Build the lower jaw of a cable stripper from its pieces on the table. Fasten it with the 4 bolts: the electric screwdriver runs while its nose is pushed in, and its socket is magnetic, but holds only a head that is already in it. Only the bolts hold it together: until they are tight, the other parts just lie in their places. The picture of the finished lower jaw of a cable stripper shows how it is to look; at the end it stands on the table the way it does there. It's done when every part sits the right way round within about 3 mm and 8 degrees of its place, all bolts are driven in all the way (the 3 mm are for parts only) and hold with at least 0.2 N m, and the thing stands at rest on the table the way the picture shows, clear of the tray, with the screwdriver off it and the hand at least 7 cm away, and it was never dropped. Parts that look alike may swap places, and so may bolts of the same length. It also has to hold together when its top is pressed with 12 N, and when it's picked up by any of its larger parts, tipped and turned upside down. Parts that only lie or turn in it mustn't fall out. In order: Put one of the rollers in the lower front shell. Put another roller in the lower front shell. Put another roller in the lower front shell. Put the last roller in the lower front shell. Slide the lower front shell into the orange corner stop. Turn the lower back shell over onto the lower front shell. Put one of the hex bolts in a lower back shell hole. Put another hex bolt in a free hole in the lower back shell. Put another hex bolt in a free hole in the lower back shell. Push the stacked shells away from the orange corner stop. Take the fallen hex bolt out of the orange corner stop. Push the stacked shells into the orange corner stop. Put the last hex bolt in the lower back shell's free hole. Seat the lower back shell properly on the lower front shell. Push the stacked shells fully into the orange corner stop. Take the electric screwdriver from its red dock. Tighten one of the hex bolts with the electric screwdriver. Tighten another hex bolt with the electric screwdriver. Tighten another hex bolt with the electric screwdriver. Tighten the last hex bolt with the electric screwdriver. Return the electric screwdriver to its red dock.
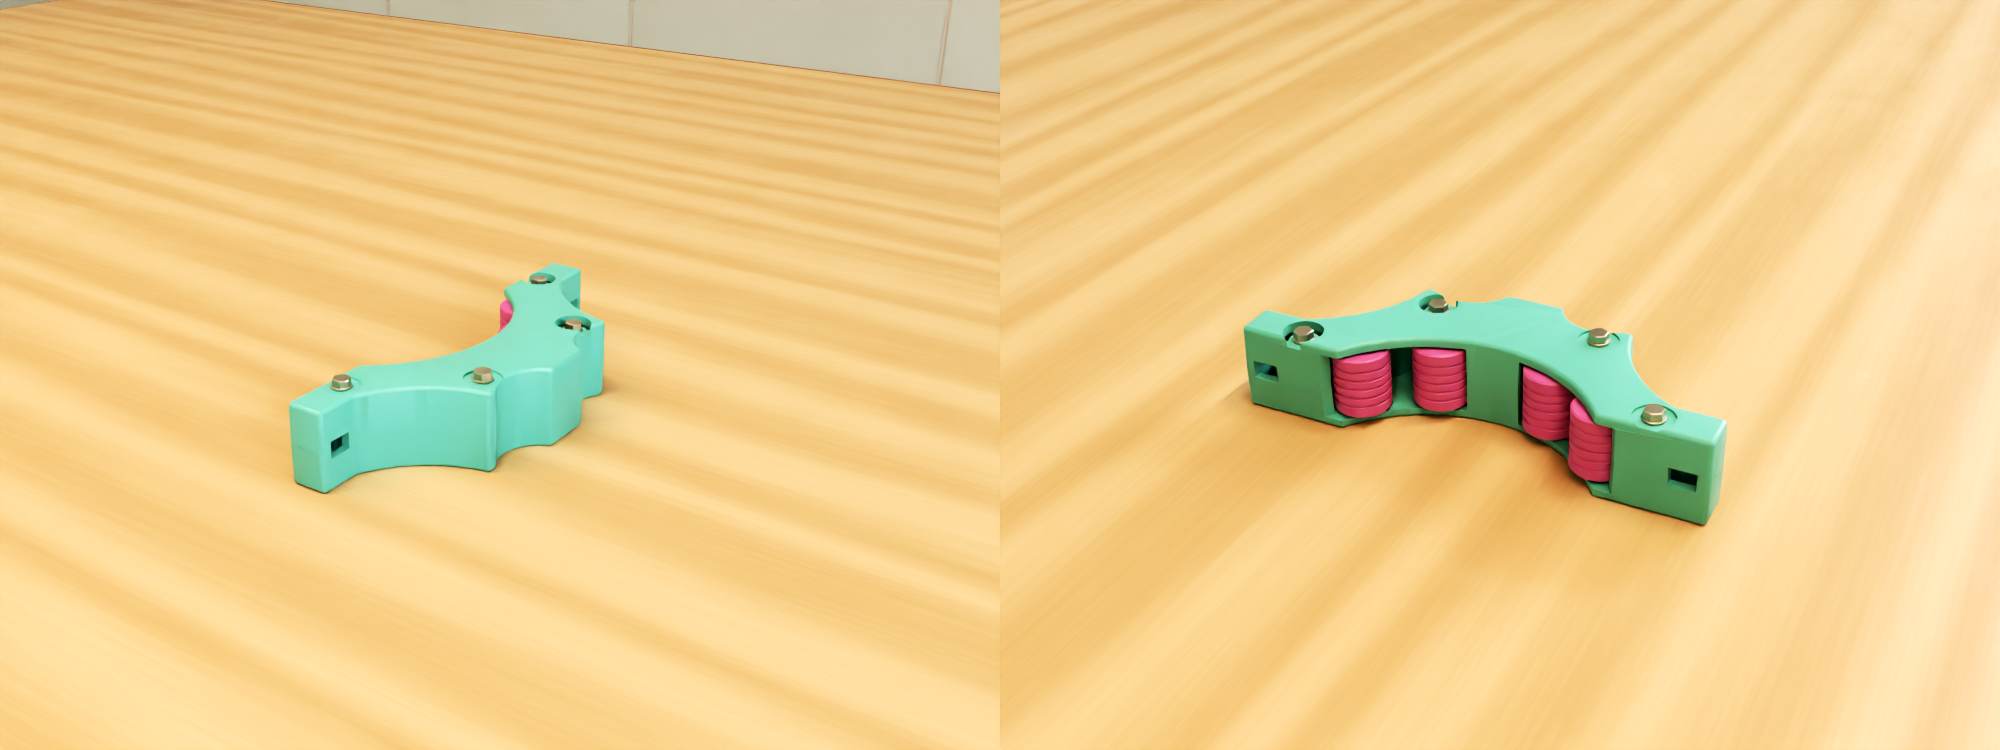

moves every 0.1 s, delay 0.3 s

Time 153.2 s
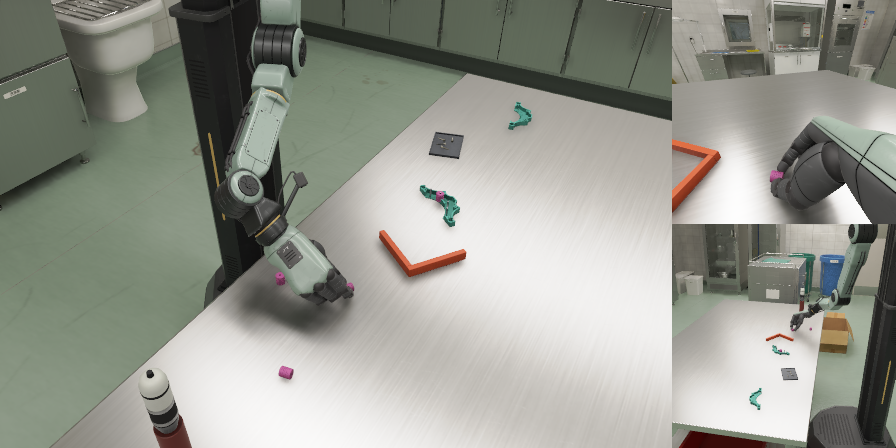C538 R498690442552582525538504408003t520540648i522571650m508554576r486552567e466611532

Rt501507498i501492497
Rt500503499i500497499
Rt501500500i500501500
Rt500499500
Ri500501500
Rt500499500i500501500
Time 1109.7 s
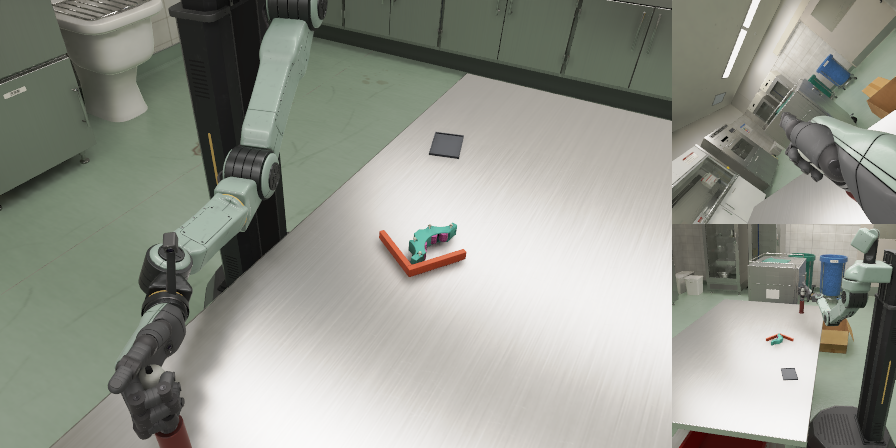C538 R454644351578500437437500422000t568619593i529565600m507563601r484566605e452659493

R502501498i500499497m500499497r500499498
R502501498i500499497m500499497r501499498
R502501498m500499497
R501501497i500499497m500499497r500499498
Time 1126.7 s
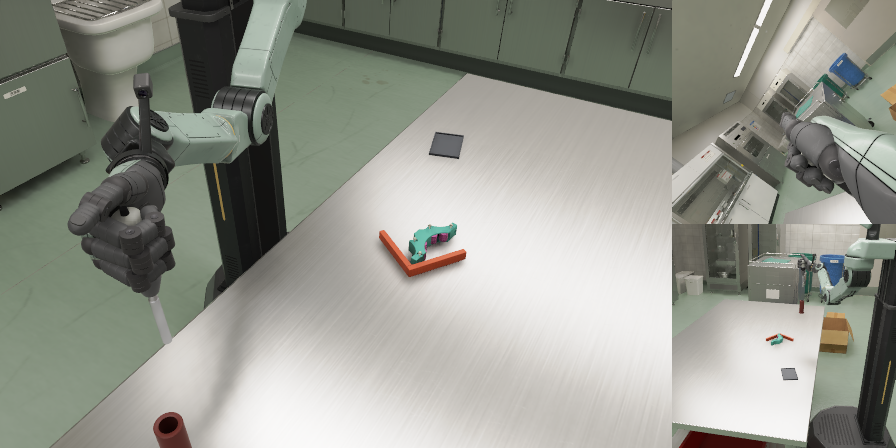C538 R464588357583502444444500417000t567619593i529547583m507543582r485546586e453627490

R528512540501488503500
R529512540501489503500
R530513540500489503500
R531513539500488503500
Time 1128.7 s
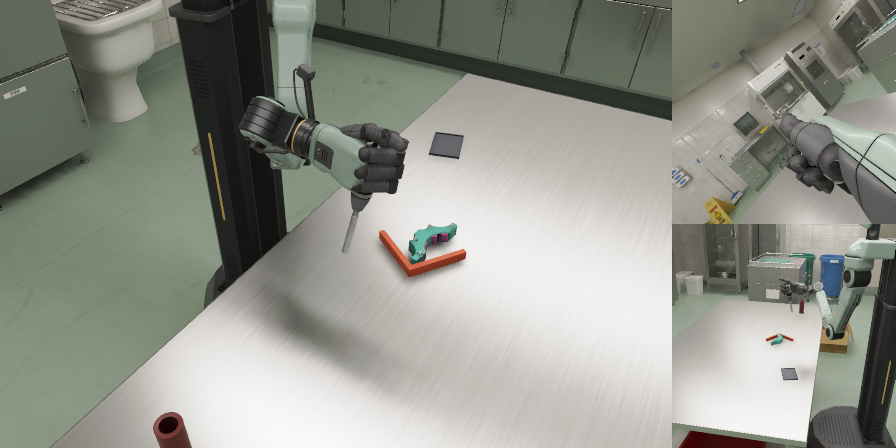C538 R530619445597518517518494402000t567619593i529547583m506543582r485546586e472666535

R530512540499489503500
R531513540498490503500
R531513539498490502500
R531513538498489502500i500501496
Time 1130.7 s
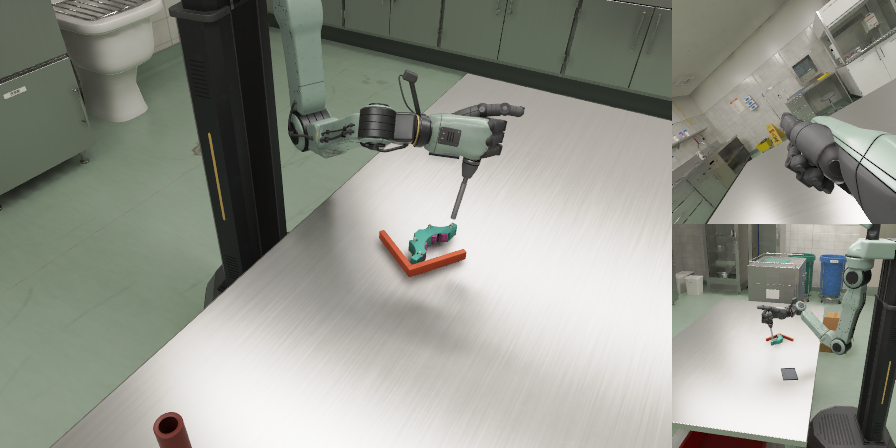C538 R578642510573529562567490426000t567619593i529546582m506543581r485546585e479673563

Ri500501496m500502495
hold
hold
Ri500501496
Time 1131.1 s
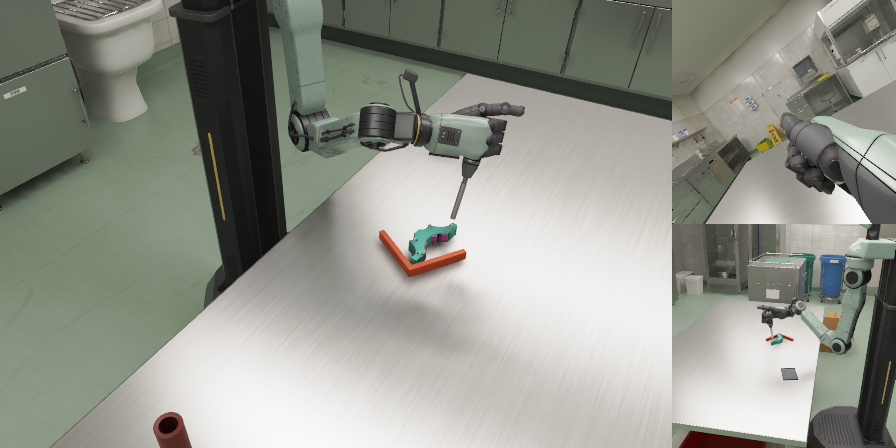C538 R578642510573529562567490426000t567619593i529546582m506542580r485545585e479673563

Rm500502495
hold
hold
Ri500501496r500501496
hold
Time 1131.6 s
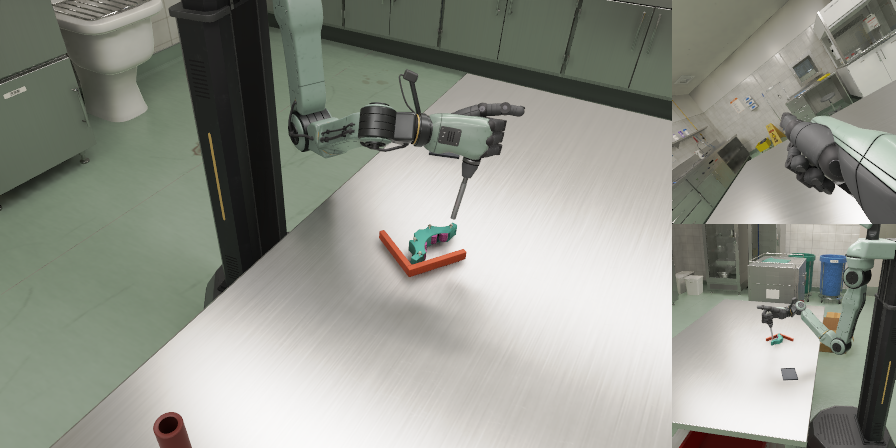C538 R578642509573529562567490426000t567619593i529546582m506542580r485545584e479673563

Rm500502495
Ri500501496r500501496
hold
hold
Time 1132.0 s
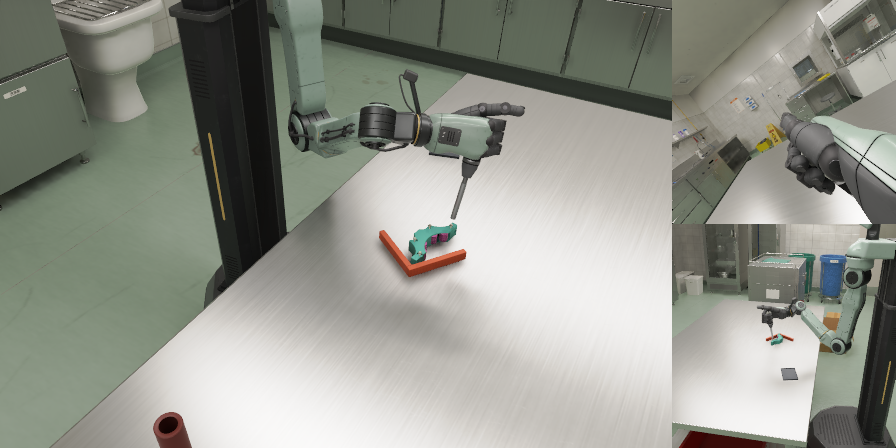C538 R578642509573529562567490426000t567619593i529545581m506542580r485544584e479673563

Ri500502496m500502495r500501496
hold
hold
Rr500501496
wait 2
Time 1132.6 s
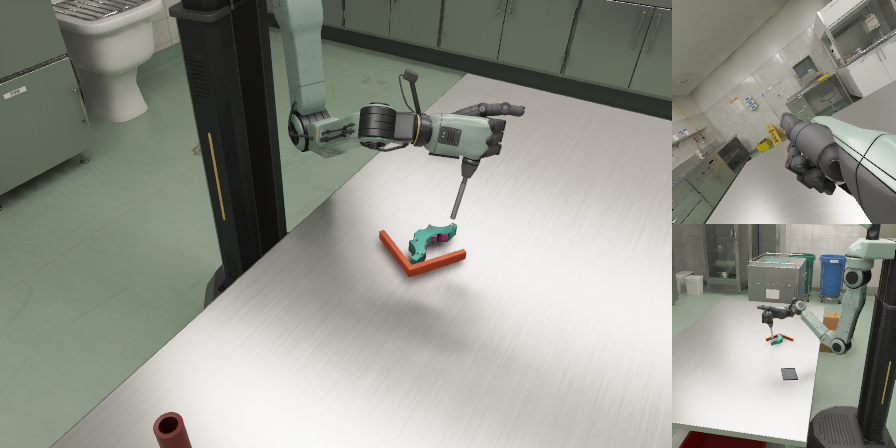C538 R578642509573529562567490426000t567619593i529545581m506541579r485544583e479673563

Rr500501496
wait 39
R500500500
R500502500
R500505500
R500506500
R500505500
R500504499
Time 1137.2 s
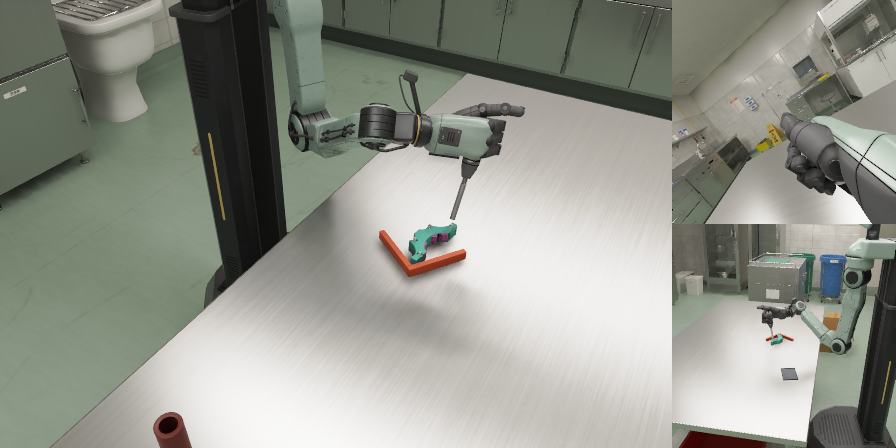C538 R579643509573529562567490426000t567619593i529545581m506541579r485544583e479673563

R499503499
R498501498
R498501497r500501496
R497501497i500502496
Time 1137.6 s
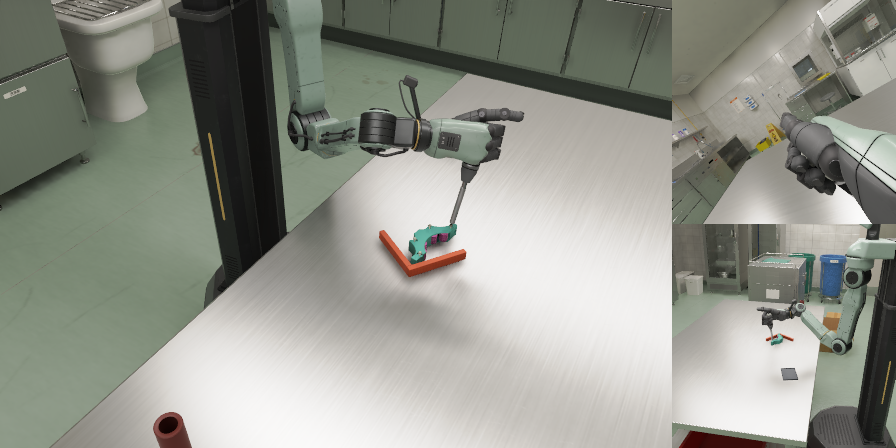C538 R579645509573529562567490426000t567619593i529545581m506541579r485544583e479673564

R497501497
R498501497
R498501497i500502496
hold
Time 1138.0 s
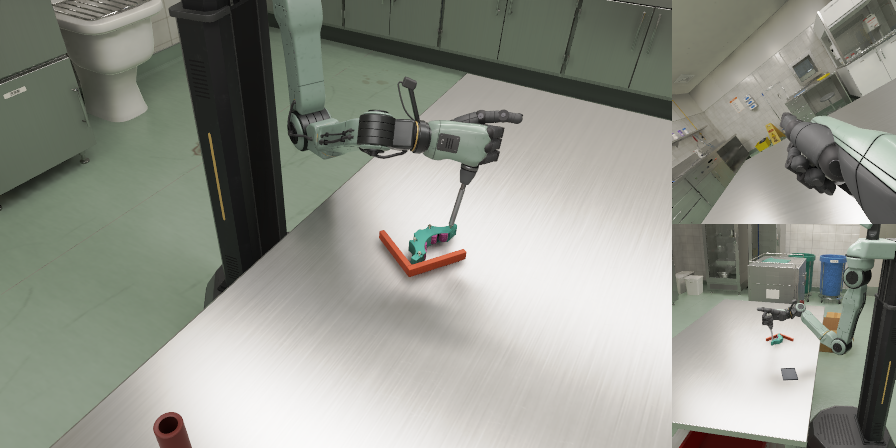C538 R578645508573530562567490426000t567619593i529545581m506541579r485543583e479673563

hold
Ri500502496m500502495
hold
hold
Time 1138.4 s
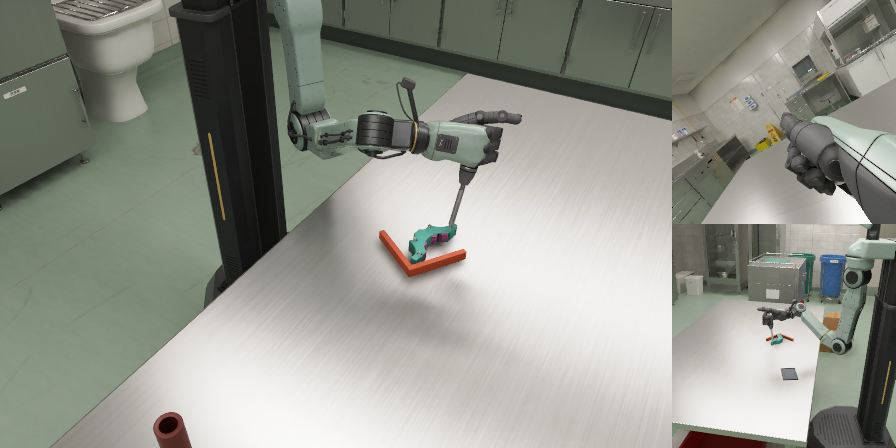C538 R577645508573530562567490426000t567619593i529545580m507541579r485543583e479673563

Ri500502496
hold
hold
hold
Ri500502496
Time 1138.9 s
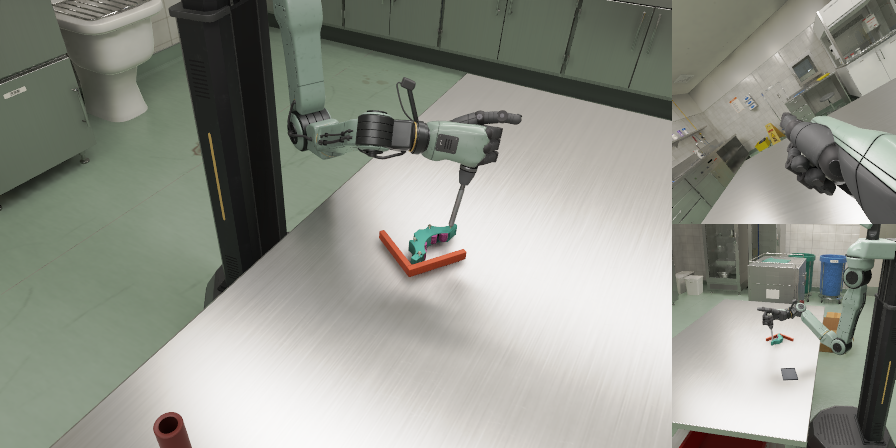C538 R577645508573530562567490426000t567619593i529544580m507541578r485543583e479673563

hold
hold
hold
Rm500502495
hold
Rr500501496
Ri500502496
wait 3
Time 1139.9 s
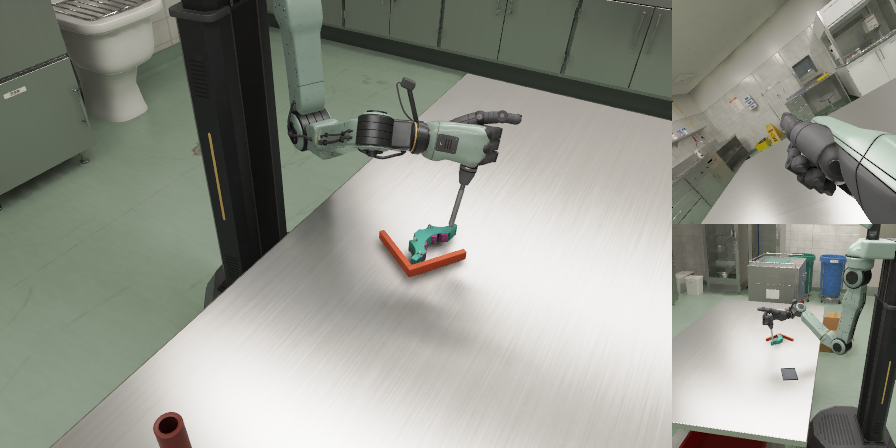C538 R577645508573530562567490426000t567619593i529544579m507540578r485543583e479673563

Ri500502496
hold
hold
hold
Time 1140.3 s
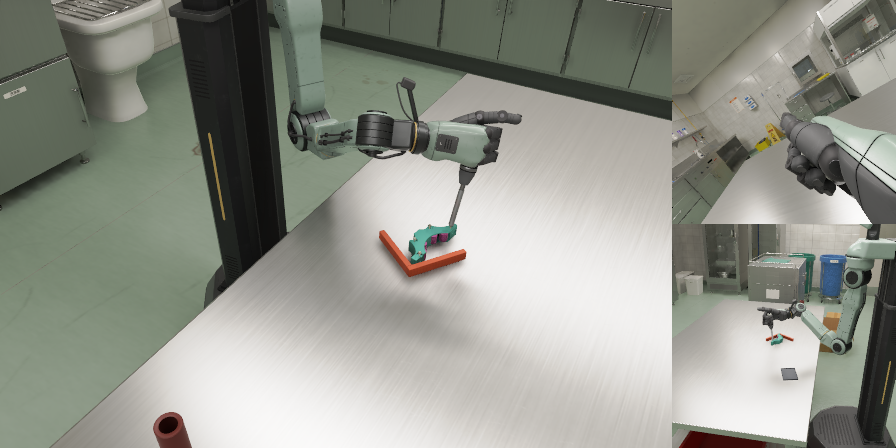C538 R577645508573530562567490426000t567619593i529544579m507540578r485543583e479673563

hold
Rr500501496
hold
hold
hold
hold
hold
Ri500502496
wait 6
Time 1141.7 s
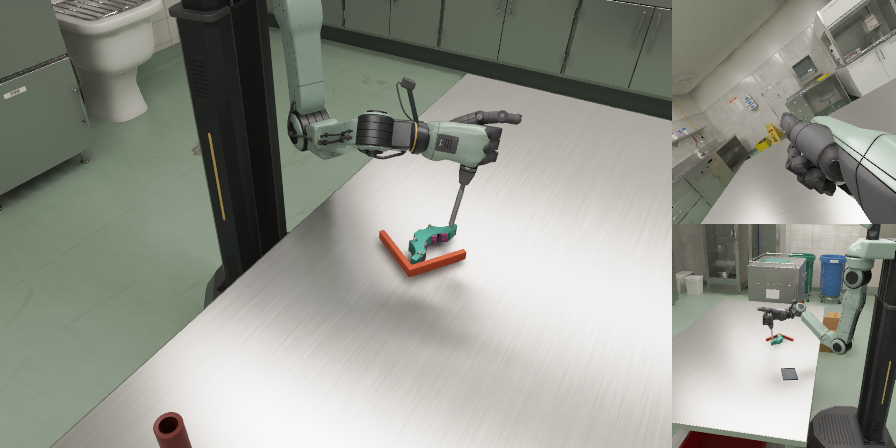C538 R577645508573530562567490426000t567619593i529544579m507540578r485543583e479673563

hold
hold
hold
hold
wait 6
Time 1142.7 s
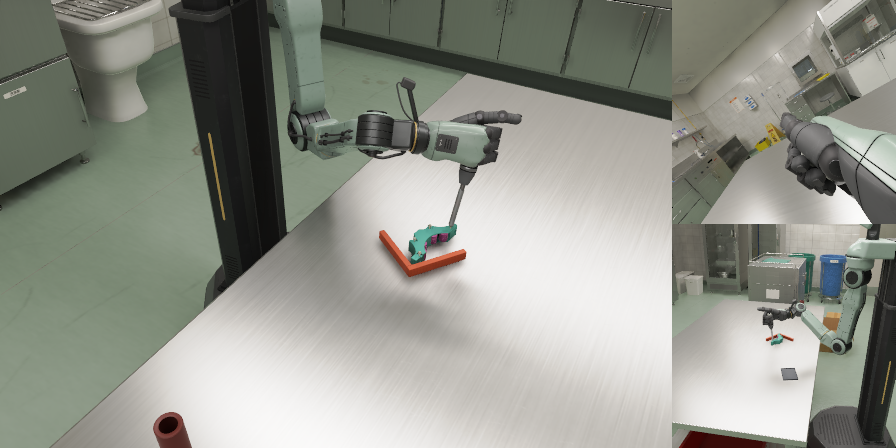C538 R577645508573530562567490426000t567619593i529544579m507540578r485543583e479673563

hold
hold
hold
hold
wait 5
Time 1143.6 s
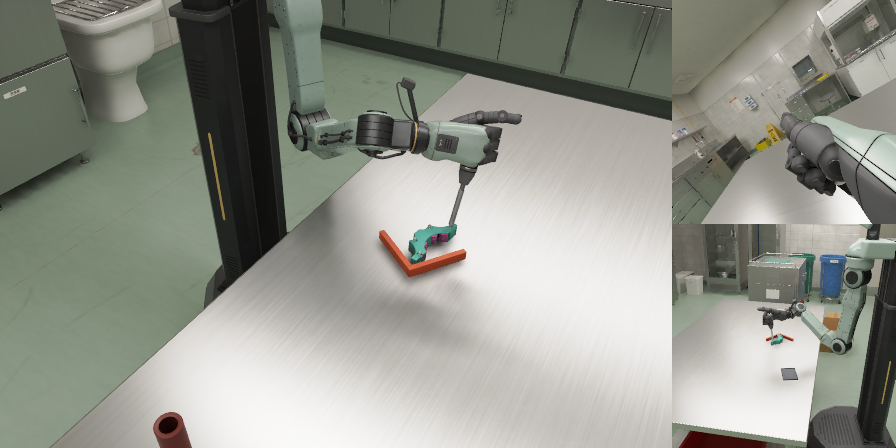C538 R577645508573530562567490426000t567619593i529544579m507540578r485543583e479673563

Rr500501496
hold
hold
hold
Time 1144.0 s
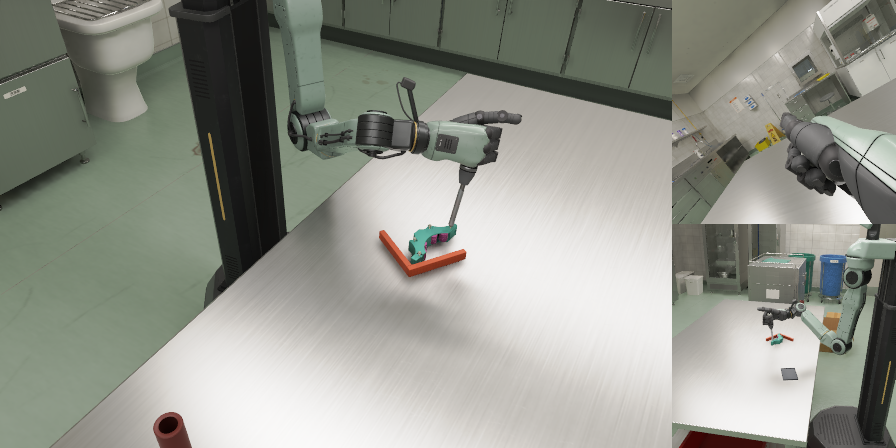C538 R577645508573530562567490426000t567619593i529544579m507540578r485543583e479673563

hold
hold
Rm500502495
hold
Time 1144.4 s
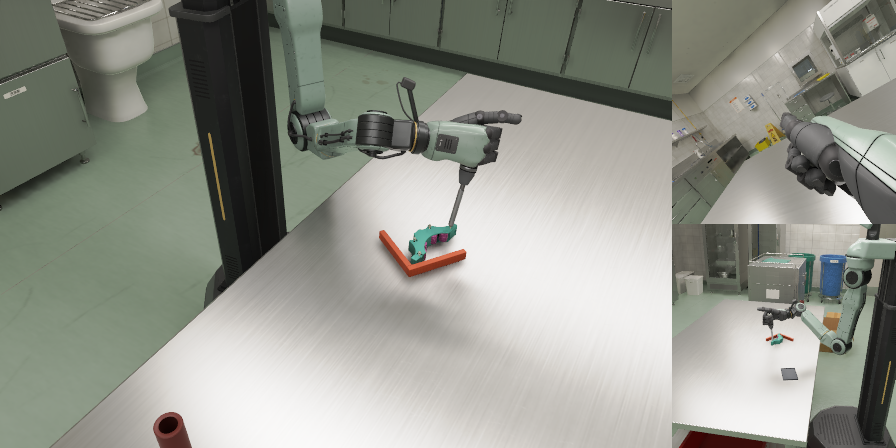C538 R577645508573530562567490426000t567619593i529544579m507540578r485542583e479673563

Ri500502496
Rr500501496
hold
Ri500502496
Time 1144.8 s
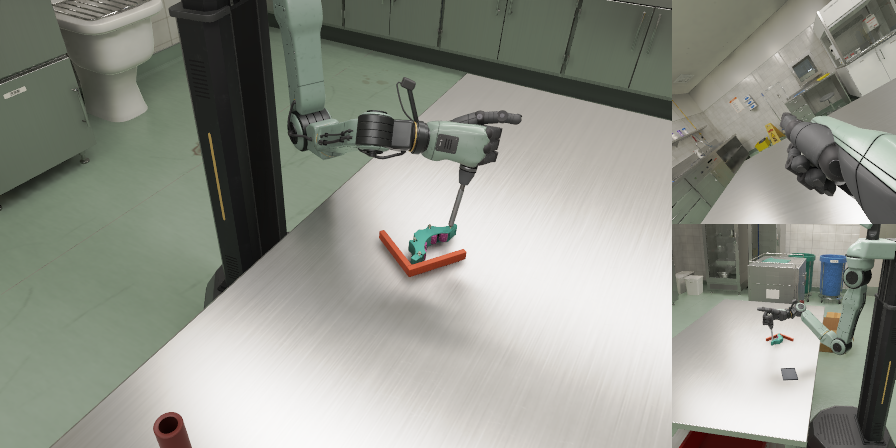C538 R577645508573530562567490426000t567619593i529544579m507540577r485542582e479673563

hold
Rm500503495r500501496
hold
Ri500502496
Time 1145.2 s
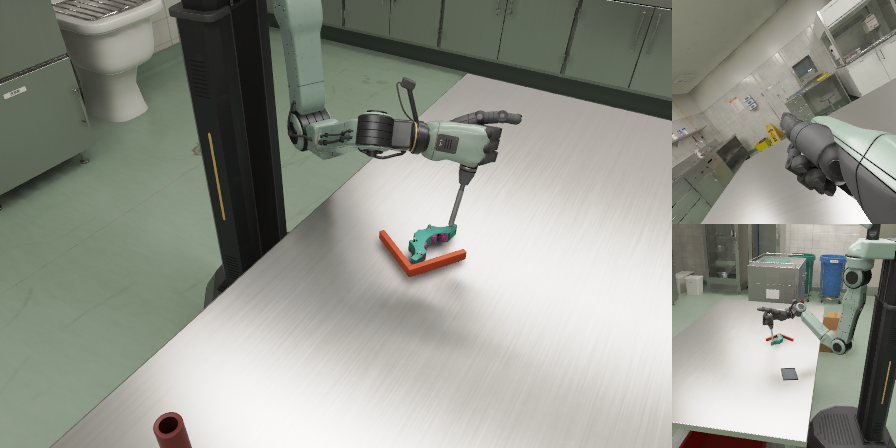C538 R577645508573530562567490426000t567619593i529543579m507540577r485542582e479673563

hold
hold
Rr500501495
hold
hold
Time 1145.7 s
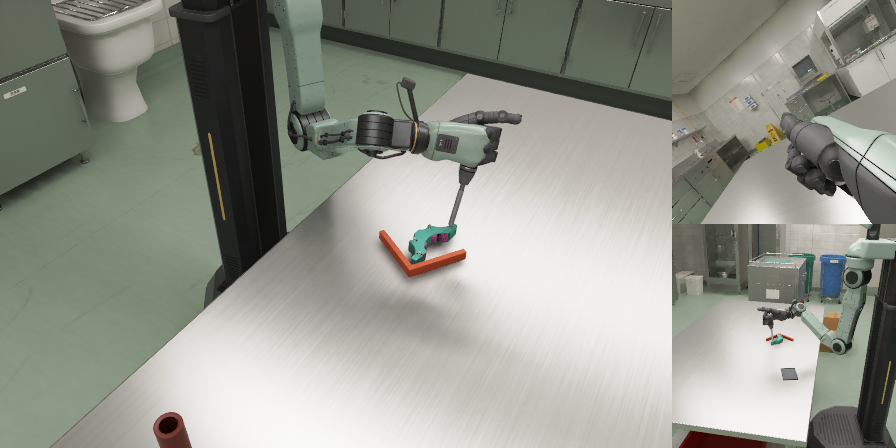C538 R577645508573530562567490426000t567619593i529543578m507540577r485542582e479673563

Ri500502496
hold
hold
hold
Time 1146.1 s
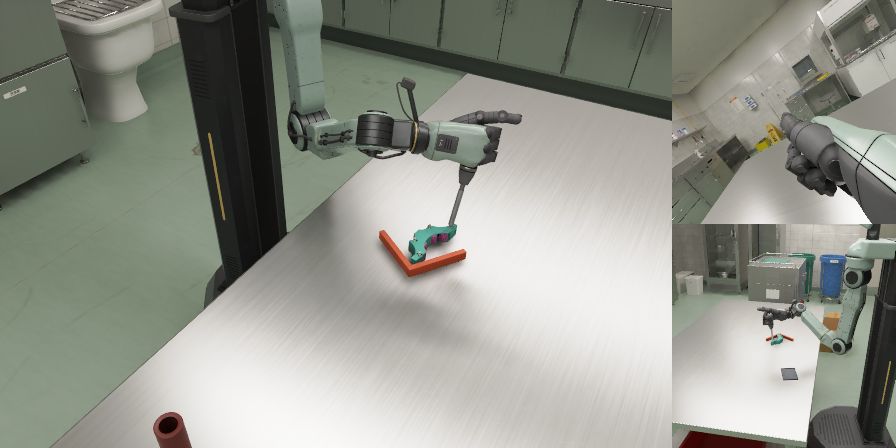C538 R577645508573530562567490426000t567619593i529543578m507540577r485542582e479673563

Rm500503495
hold
Ri500502496
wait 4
R497499496501500499500
R494496493503500497500i500502496
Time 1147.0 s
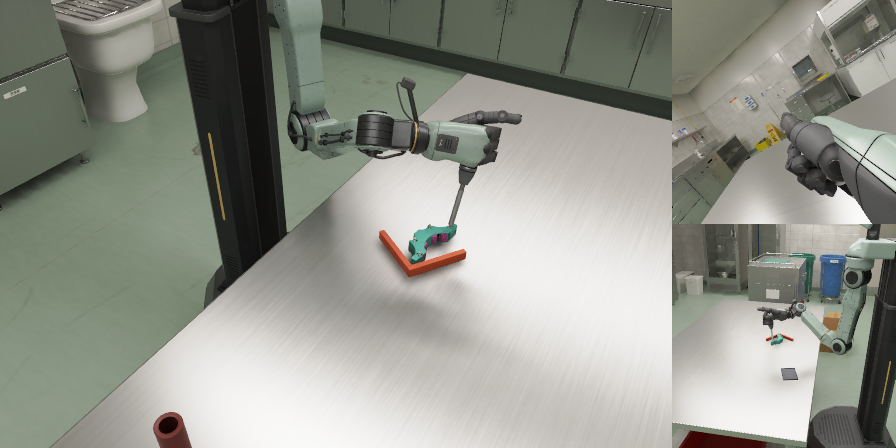C538 R577645508573530562567490426000t567619593i529543578m507539576r485541581e479673563

R491494489505499496500
R490494487506499495500
R490493486507500495500m500503495
R489493487507500494500i500502496
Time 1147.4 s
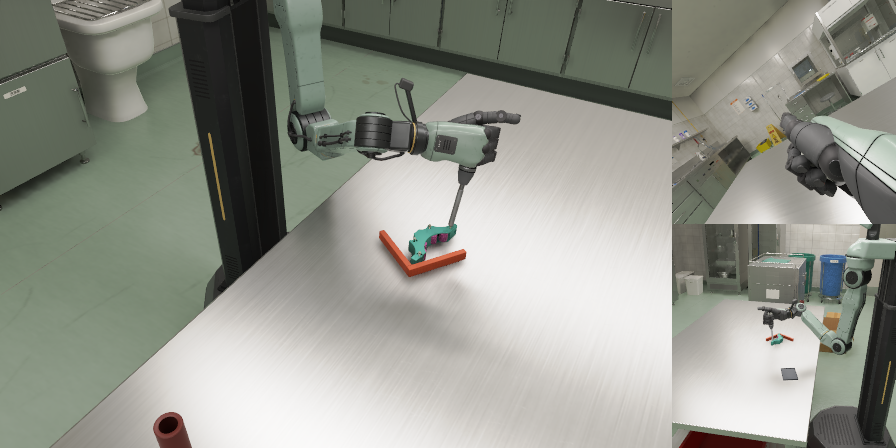C538 R576644506574525563566491426000t567619593i529543578m507539576r485541581e479673562

R489495487507500494500
R490496486507500494500
R491496487507500495500i499502496
R492497488507500495500
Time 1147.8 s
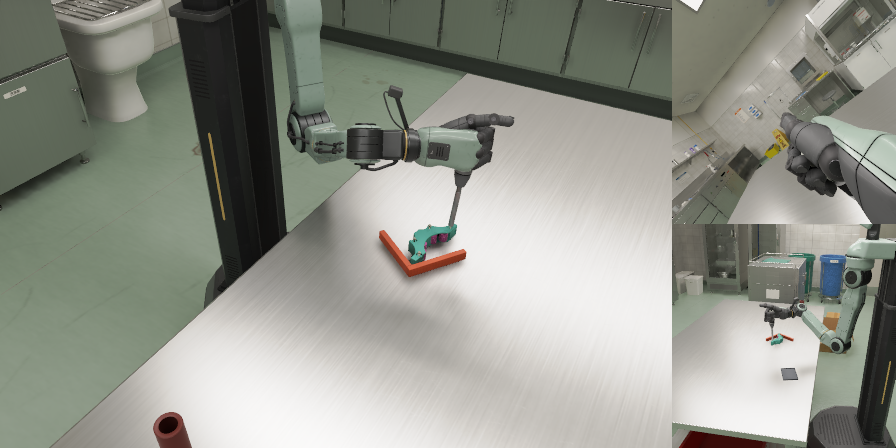C538 R572640501575511565566493425000t567619593i530543577m507539576r485541581e479672560

R494500492
R497504496501499499500i500502495
R499506499
R500507500m500503495
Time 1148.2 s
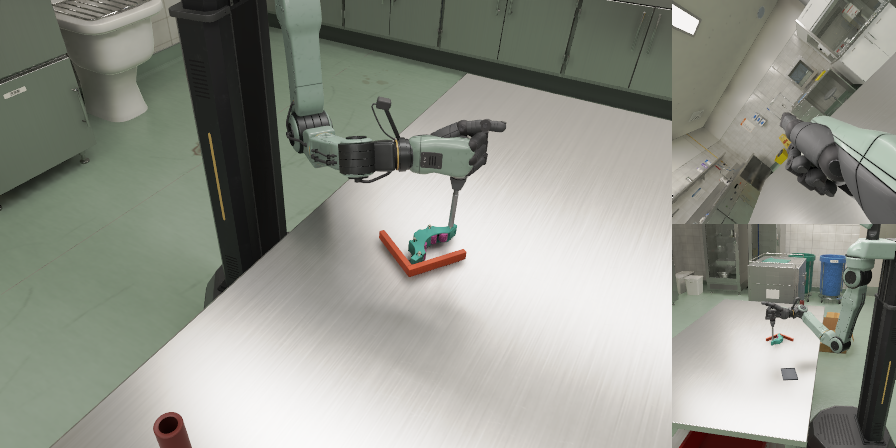C538 R568637496576498565565496424000t567619593i529542577m507539576r485541581e478672559

hold
R500506499
hold
R500506498
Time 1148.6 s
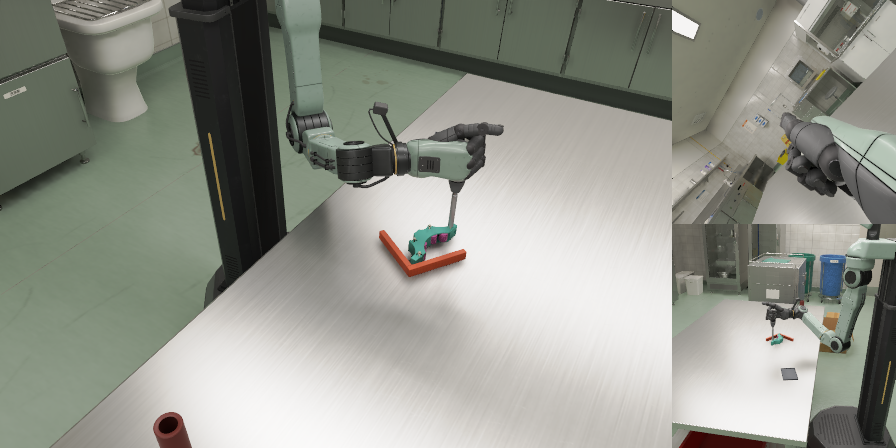C538 R568638496575498566566496425000t567619593i529542577m507539576r485541581e479672559

hold
R500506499t503499501
R500507499t506498501
Rt509497502
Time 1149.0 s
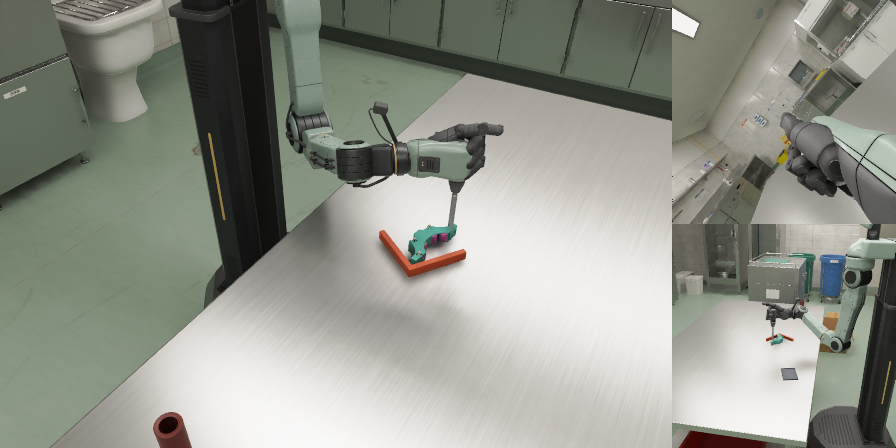C538 R568638496575499566566496425000t567619593i529542577m507539576r485541581e479672559

R500507499t509496502
R500508498
Rt502499500
R500508498r499502495
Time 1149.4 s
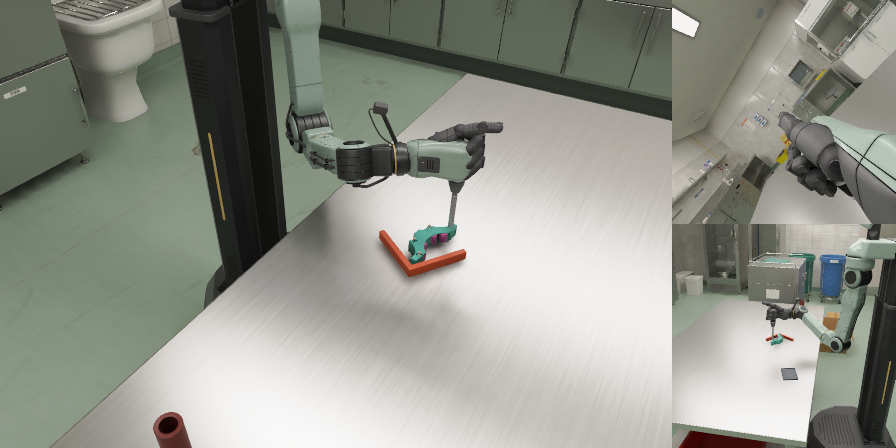C538 R568639496575499566566496425000t576616595i529542576m507539576r485541581e478672559

hold
R501509498
hold
R500509498
